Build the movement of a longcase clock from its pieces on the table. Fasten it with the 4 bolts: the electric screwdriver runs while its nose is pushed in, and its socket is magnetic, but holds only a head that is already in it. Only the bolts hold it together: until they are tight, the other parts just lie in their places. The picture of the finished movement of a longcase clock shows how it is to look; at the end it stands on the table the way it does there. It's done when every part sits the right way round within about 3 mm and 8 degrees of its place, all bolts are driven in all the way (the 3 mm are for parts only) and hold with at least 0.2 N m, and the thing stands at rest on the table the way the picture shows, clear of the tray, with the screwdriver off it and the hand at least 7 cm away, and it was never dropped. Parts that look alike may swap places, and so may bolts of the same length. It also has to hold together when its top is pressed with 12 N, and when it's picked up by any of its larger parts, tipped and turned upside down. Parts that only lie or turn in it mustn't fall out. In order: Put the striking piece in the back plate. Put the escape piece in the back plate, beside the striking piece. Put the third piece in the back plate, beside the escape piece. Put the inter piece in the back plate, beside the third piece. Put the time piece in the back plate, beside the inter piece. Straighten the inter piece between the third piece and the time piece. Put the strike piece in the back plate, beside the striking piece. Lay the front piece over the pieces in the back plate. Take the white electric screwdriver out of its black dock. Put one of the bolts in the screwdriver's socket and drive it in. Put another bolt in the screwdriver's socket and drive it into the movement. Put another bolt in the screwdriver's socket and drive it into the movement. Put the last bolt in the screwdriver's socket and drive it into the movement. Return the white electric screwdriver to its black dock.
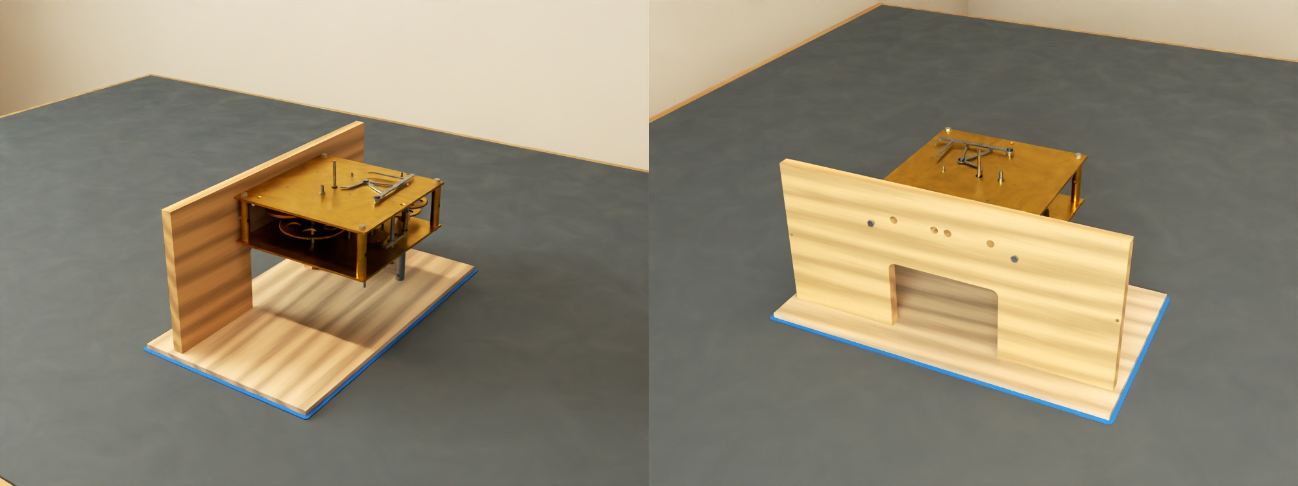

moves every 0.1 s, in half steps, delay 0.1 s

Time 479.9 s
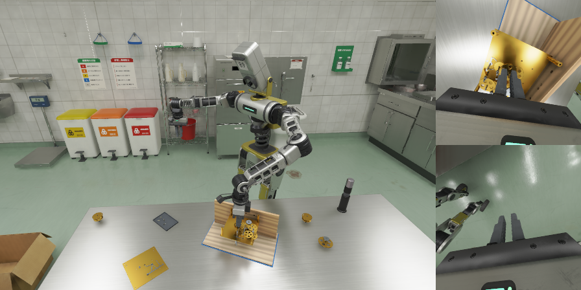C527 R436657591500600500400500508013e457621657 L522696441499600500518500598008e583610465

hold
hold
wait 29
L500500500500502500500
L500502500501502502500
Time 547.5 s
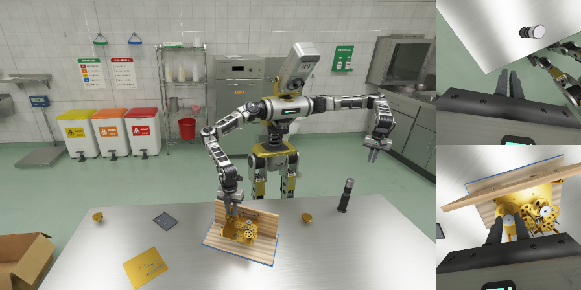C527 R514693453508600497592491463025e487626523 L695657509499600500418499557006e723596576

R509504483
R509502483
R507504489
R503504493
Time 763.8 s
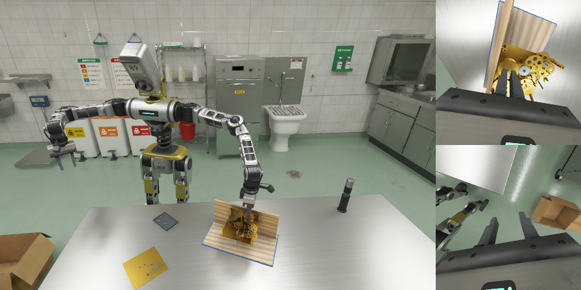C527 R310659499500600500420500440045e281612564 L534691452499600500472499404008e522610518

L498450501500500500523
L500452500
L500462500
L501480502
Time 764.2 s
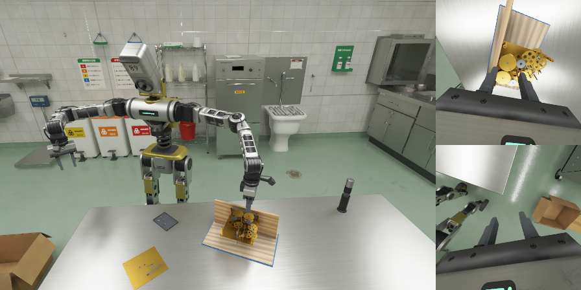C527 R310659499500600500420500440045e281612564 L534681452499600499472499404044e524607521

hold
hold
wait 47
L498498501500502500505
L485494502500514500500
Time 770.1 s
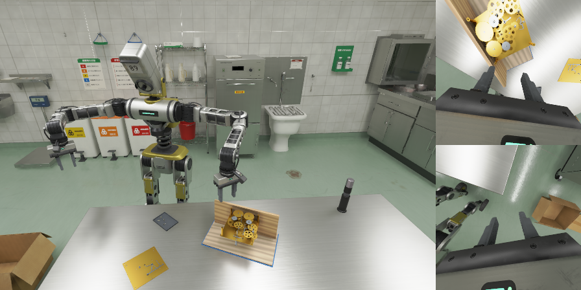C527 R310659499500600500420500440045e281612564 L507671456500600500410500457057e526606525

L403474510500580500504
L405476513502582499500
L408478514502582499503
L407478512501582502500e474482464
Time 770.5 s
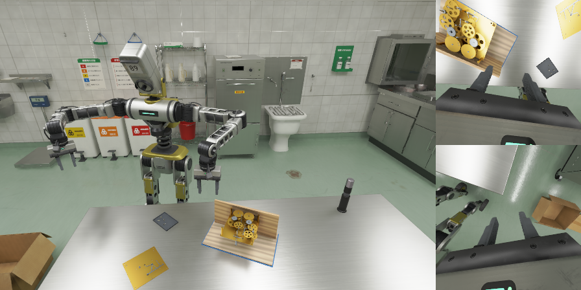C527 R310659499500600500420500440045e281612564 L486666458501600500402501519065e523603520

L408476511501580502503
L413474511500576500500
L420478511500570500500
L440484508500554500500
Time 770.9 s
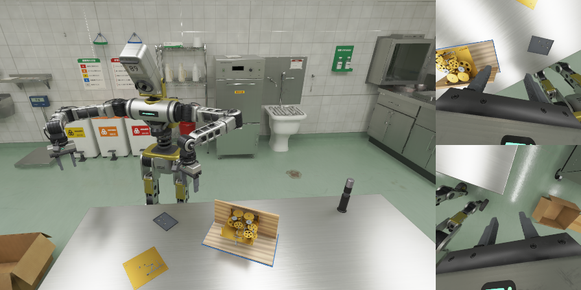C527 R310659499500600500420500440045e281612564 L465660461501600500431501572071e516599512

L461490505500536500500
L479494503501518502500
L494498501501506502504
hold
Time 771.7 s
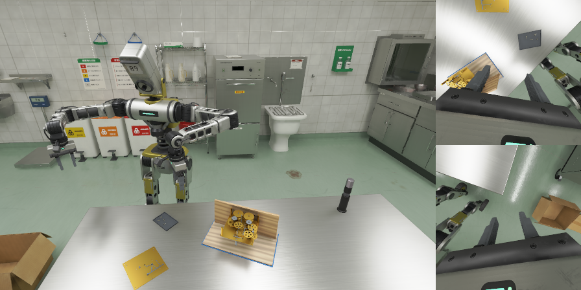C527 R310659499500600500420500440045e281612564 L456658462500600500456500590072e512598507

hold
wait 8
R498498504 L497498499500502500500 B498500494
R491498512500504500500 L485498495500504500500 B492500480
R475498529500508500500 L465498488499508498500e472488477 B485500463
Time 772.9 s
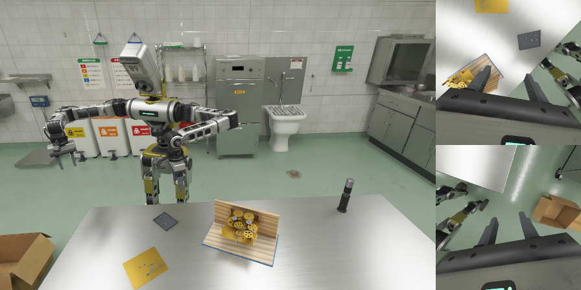C527 R309658501500600500419500442045e281612565 L454658462500600500458500591072e511598507

R466500544500512500500 L449496489499512498500 B480501449
R466500548499512498500 L443496490500512500500 B476502440
R477500540500510500500 L454500493500510500500 B474502436
R489498528500506500500 L470500497 B474501436
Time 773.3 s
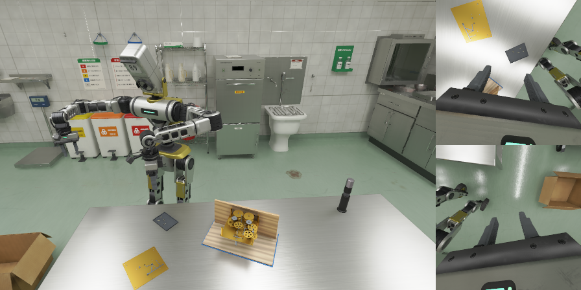C527 R294659537500600500407500463045e281612602 L425657464501600500481500598072e493596495

L488500500 B477501442
R502500492500498500500 L509502499 B482501452
R510500470501494502500 L530502496501496502500 B487501467
R516500453503490501500 L547502493501490502500 B494500484
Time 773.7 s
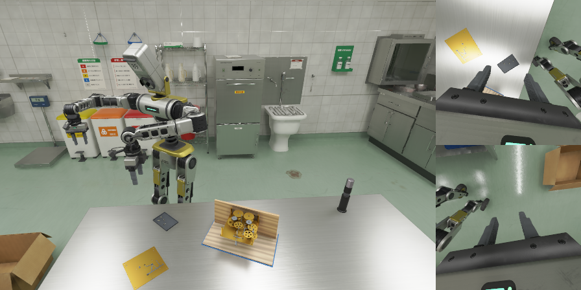C527 R291658567500600500402500480045e290611637 L407657472501600500499500600072e476596491

R517500447502488499500e491500447 L555500495500488500500 B503500491
R509502462500492500500 L537502496500492500500 B514500481
R498502497500500500500 L498502497500500500500 B525499464
R486502532500508500500 L461500500501508497500e466488490 B534498449
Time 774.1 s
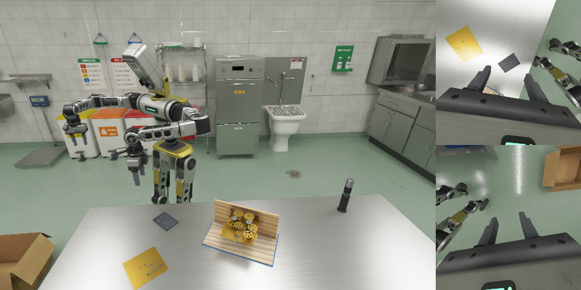C527 R290658563500600500402500479045e290612634 L407657469500600500498500600072e479597489

R487504548499512498500 L448500506501510497500 B540498440
R493502542499510498500 L456500505500510500500 B543498436
R499498526500506500500 L474502504 B542498437
R501500509 L490500503 B537498444
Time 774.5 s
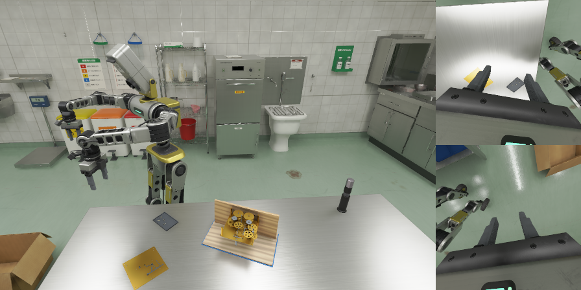C527 R273658582500600500400500505045e289611651 L362657462501600500523500597072e439596466

R499500491500498500500 L509498499500498500500 B530498455
R498498473500494500500 L530498491498494501500 B520499470
R499498456501488502500 L546498484498490501500 B508500487
R500498446501486502500 L556498480501488502500
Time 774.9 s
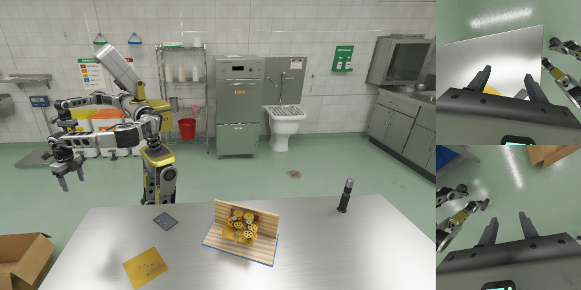C527 R263659587500600500401501514045e288611656 L340658459501600499532500595072e412596454

R503498451500490500500 L551498483501488502500
R500500469500494500500 L529500490500492500500
R497502488 L510502497
R498500497
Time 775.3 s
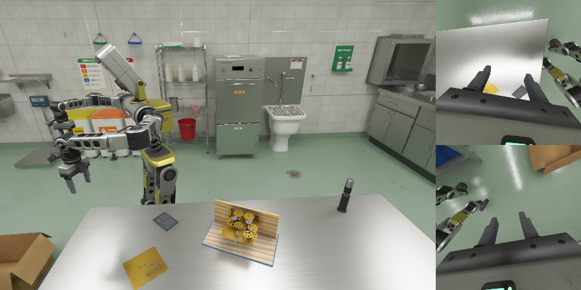C527 R263658579500600500400500507045e283612648 L350657456500600500525500597072e422598454

hold
R501502497 L502502499
hold
hold
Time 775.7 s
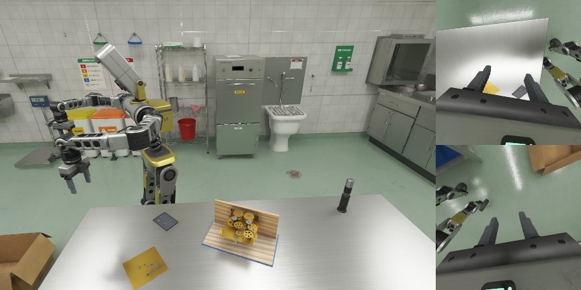C527 R263659578500600500400500507045e283612647 L350658456500600500525500597072e422598454

hold
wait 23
L505502497500498500500
L518510487500492500500
L535522477500484500500
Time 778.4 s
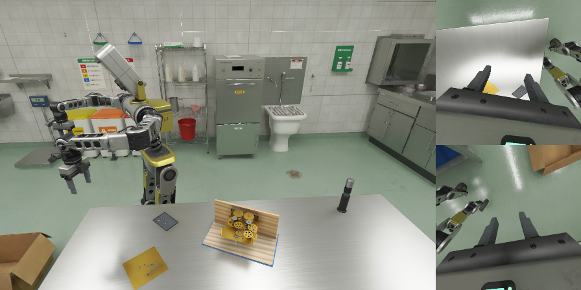C527 R263659578500600500400500507045e283612647 L351658456500600500524500597072e422598454

L550532467500478500500
L561538458500472500500
L565542453500470500500
L565542453500470500500
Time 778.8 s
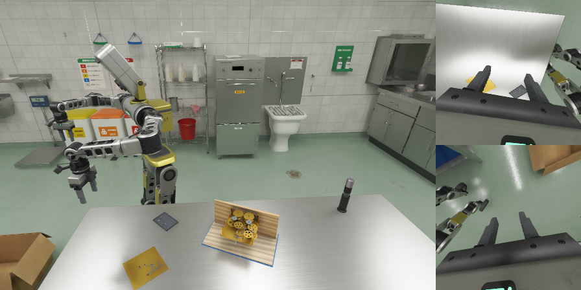C527 R263659578500600500400500507045e283612647 L363665448500600500505500600072e432602455

L565542453500470500500
L566542455500468500500
L569542456500468500500
L568542454500470500500
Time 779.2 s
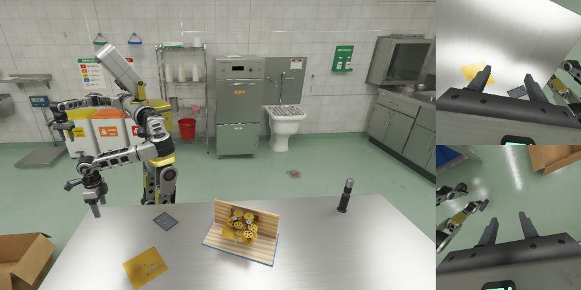C527 R263659578500600500400500507045e283612647 L377675438500600500481500598072e444606458

L570540453500470500500
L570540453500468500500
L568544454499468498500
L568546454499470498500
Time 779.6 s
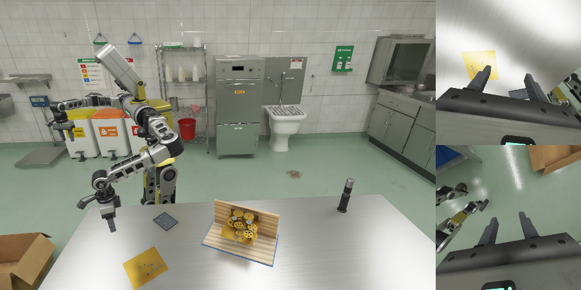C527 R263659578500600500400500507045e283612647 L393684427500600501458500591072e452609462

L571546455498470501500
L573544454498470501500
L571544450500468500500
L566542451500470500500
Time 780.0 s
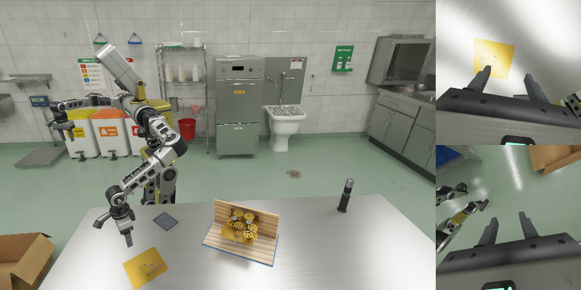C527 R263659578500600500400500507045e283612647 L409694417500600500438500579072e455610464

L562538456500472500500
L551530465497476499500
L535522477497484499500
L522514487500490500500
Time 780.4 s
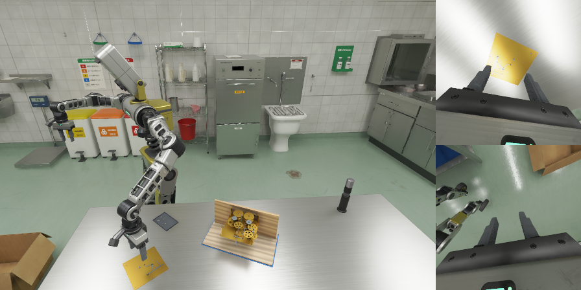C527 R263659578500600500400500507045e283612647 L421702408500600500424500565072e453611462

hold
L501500497
hold
hold
hold
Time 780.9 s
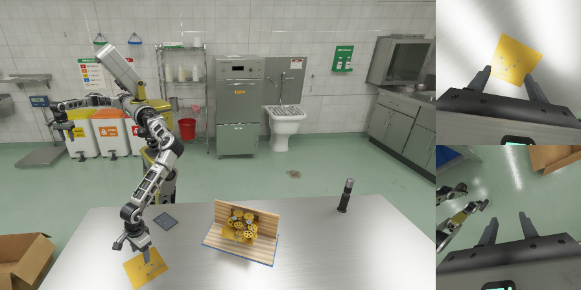C527 R263659578500600500400500507045e283612647 L423703407500600500422500562072e451612462

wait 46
L500502500
L500514500
L498530501
L497544499
L497554499500502500500
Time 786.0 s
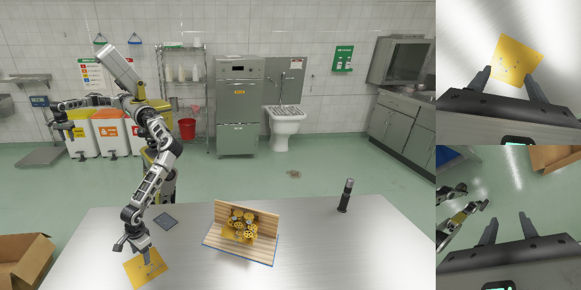C527 R263659578500600500400500507045e283612647 L423707407500600500422500562072e450612461

L499554498
L497550499
L496536500
L498522501
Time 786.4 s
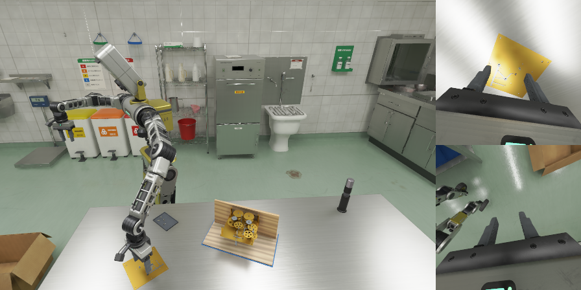C527 R263659578500600500400500507045e283612647 L423718407500600500422500563072e442617458

L500510500
hold
hold
hold
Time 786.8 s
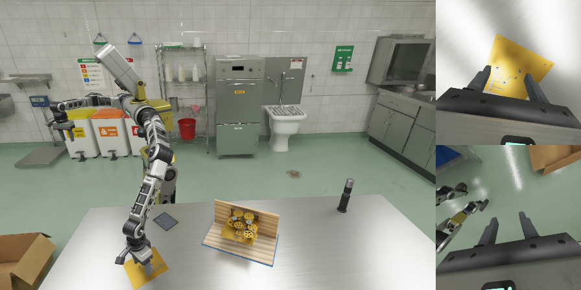C527 R263659578500600500400500507045e283612647 L422721407500600500422500563072e441619458

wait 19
L498510501
L498522501
L498524501
L499518503
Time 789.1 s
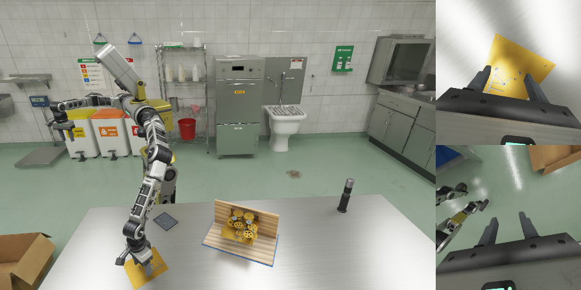C527 R263659578500600500400500507045e283612647 L422724407500600500422500563072e439621458

L500514500
L500512500
L500508500
L500504500
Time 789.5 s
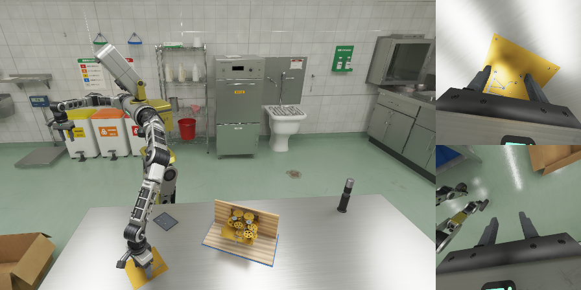C527 R263659578500600500400500507045e283612647 L422727407500600500422500563071e437623457

hold
hold
L500504500500500500460
L500504500500500500460
L498506501500500500490
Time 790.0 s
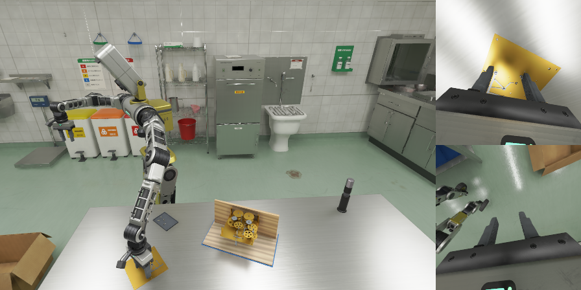C527 R263659578500600500400500507045e283612647 L422727407500600500422500563061e437623457

L498506501500500500490
L498506501500500500490
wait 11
L498504501
L499496503e499490498
L499484503
L499462503
L501444502
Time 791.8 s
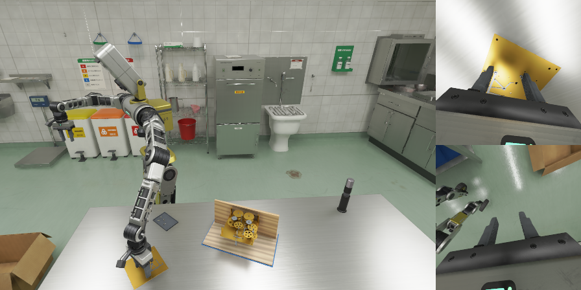C527 R263659578500600500400500507045e283612647 L422726407500600500423500563061e438621457

L500446500
L500460500
L500478500
L500490500
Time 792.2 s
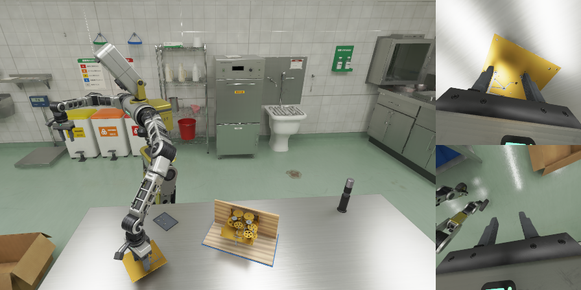C527 R263659578500600500400500507045e283612647 L422716407500600500423500563061e444615459

hold
L500498500
hold
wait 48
L492492510502506499500
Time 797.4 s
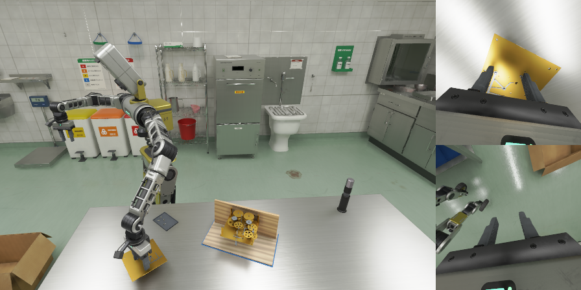C527 R263659578500600500400500507045e283612647 L422715407500600500422500563061e445615459

L478484522502514499500
L464472541501522502500
L451464555501530502500
L443460565500536500500
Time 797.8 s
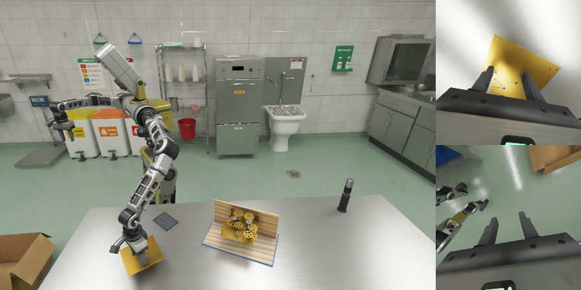C527 R263659578500600500400500507045e283612647 L418712412500600500429500571061e448613460

L440458567500538500500
L440458567503538501500
L441460568503538501500
L443460567500538500500
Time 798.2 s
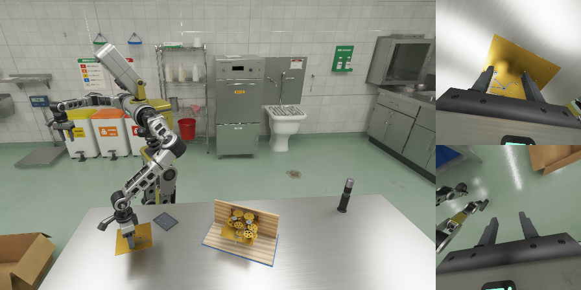C527 R263659578500600500400500507045e283612647 L405703426500600500452500588061e454610463

L442458566500538500500
L440458567503538501500
L439458569503538501500
L439458569502538499500
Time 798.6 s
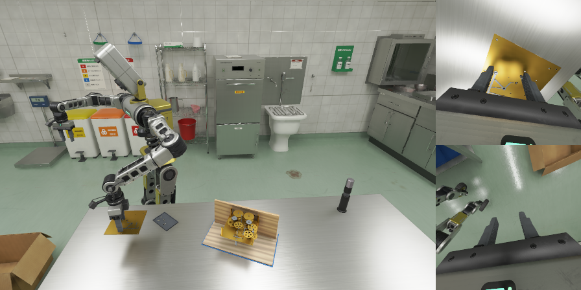C527 R263659578500600500400500507045e283612647 L392694441500600500480500598061e454610463

L436456569502538499500
L438456568500540500500e457492479
L440458567500540500500
L442458566500538500500
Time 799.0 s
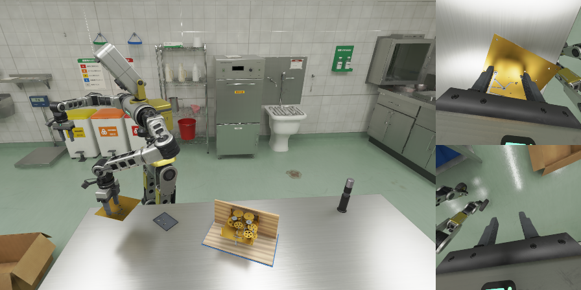C527 R263659578500600500400500507045e283612647 L378685456500600500510500599061e447609459

L441458568502538499500e435486478
L438456568502538499500
L437458566500538500500
L439460565500538500500e418480489
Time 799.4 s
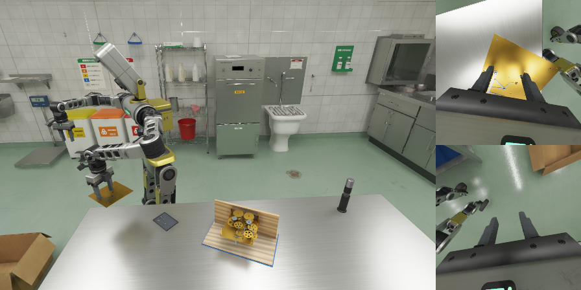C527 R263659578500600500400500507045e283611647 L364676471500600500539500592061e433606455

L441460564502538499500
L446460561502536499500
L449464559501534502500
L461472547500526500500
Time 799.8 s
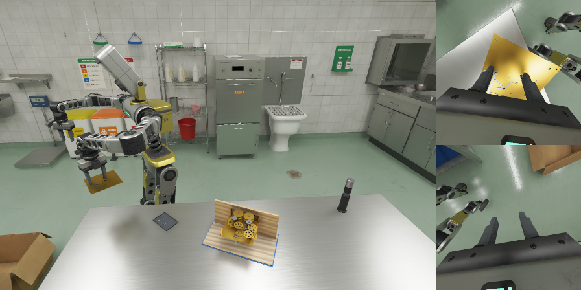C527 R263659578500600500400500507045e283613647 L351667485501600500564499577061e414602453

L473480533500518500500
L484490517500510500500
L496496505
hold
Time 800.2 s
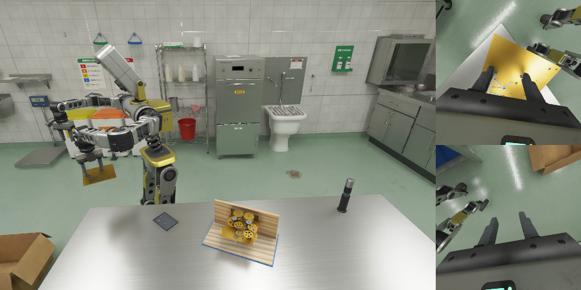C527 R263659578500600500400500507045e283613647 L344663493500600500575500566061e404600454

hold
hold
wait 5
B498500499
R500500504 L497498502 B493500494
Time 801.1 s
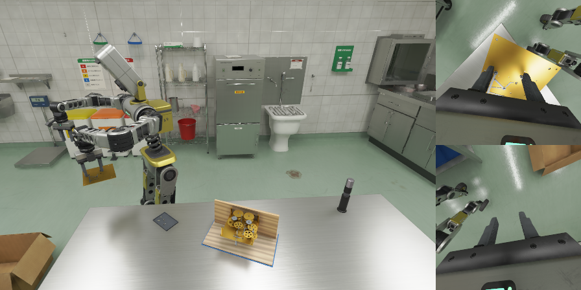C527 R263659578500600500400500507045e283613647 L344663493500600500575500566061e405600454

R500500512500502500500 L494496506500502500500 B486500489
R501498521500504500500 L490496511498504501500 B478500483
R503498524500504500500 L488496512497506499500e480490505 B471501478
R503500524500506500500 L487496510499506498500 B465501472
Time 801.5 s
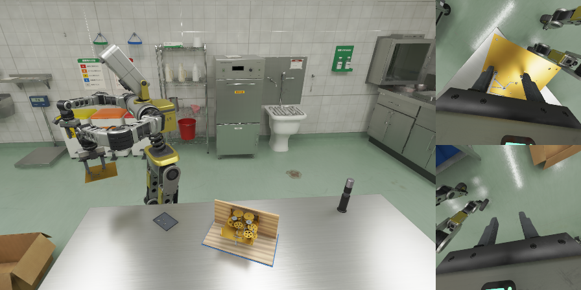C527 R269659590500600501401500513045e291613656 L345663501500600500579500561061e403600458

R503500521 L487496510500504500500 B459501468
R503498521500504500500 L488498512500504500500 B454501463
R503498521498504501500 L491498512500504500500 B449502459
R504500519500504500500 L492496510500504500500 B444503456
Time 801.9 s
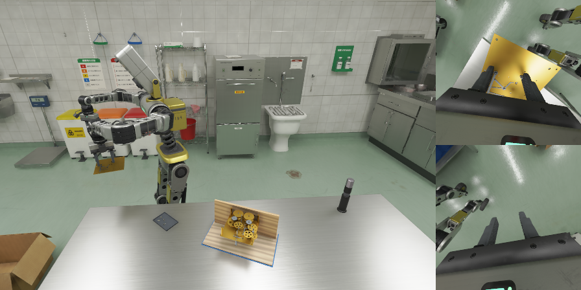C527 R288659619500600500404500527045e316612679 L350663519501600500587500549061e402599468

R506500517500504500500 L494496509 B440503453
R505498516 L494498509500502500500 B437503450
R504498514500502500500 L495498510500504500500 B434503447
R504500511500502500500 L495496508 B432503446
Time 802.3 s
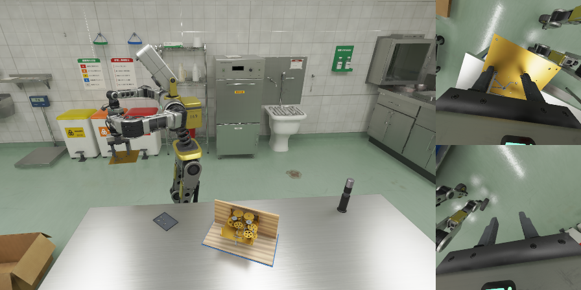C527 R319659652500600500410500543045e357612705 L363663542500600500594500534061e406599484

R503500510500502500500 L497496507 B430503445
R503500505500502500500 B430504444
R502498503 L499498503500502500500 B430504444
L499498498 B431504445
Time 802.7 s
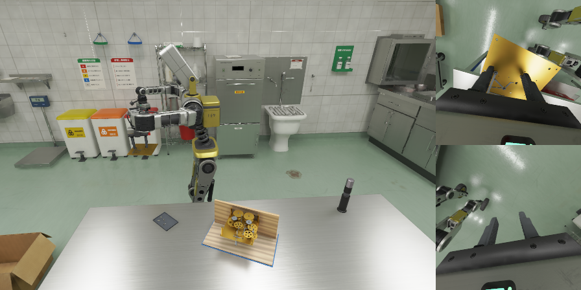C527 R361659681500600500419500559045e408612727 L384663566500600500599500516061e415599500

R499500498 B432503446
R498500497 L502498496500498500500 B434503448
R497500495 L502498496 B437503450
R495500491502498499500 L502498492 B441503453
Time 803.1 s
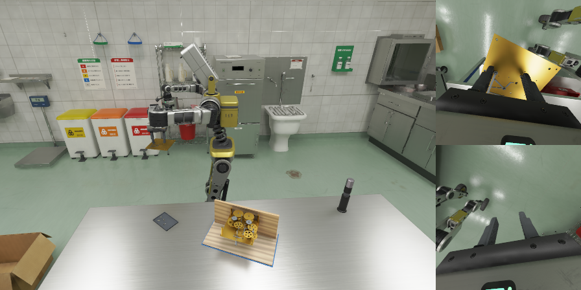C527 R404659700500600500430500572045e458612738 L408663583500600500600500499061e427599513

R492500491 L501498490499498498500 B445502456
R491500489500498500500e491494496 L500498488499496498500 B450502460
R488500488500496500500 L503498489 B455501464
R487500487500496500500 L503500486500498500500 B461501469
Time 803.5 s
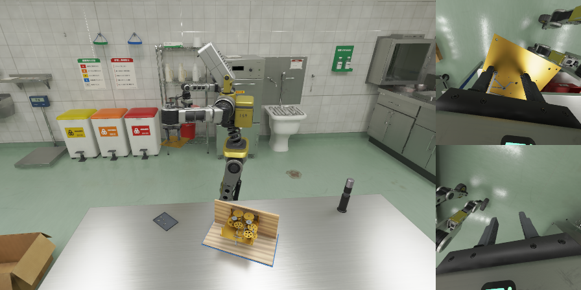C527 R438658708500600500439500579045e498612740 L428663591500600500599500488061e440598521

R487502487500496500500 L502500485500496500500 B467501474
R485500486500496500500 L500498484500494500500 B473501479
R483500487500496500500 L500498484 B479500484
R483500487500496500500 L501498483497496499500 B487500489
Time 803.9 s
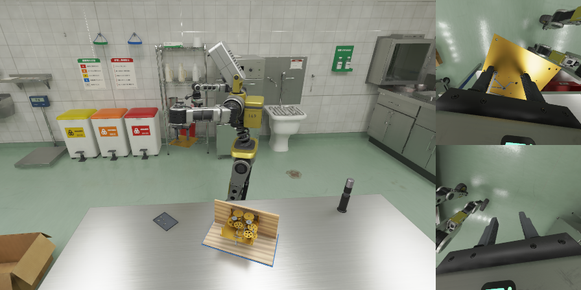C527 R456659709500600500443500582045e520612738 L441663593500600500599500484061e449598522

R483502487500496500500 L502498485497494499500 B494500495
R480502486500494500500 L500498484 B499500501
R480500482500494500500 L500498481500496500500 B502500508
R481500481500494500500 L505498481500494500500 B503500514
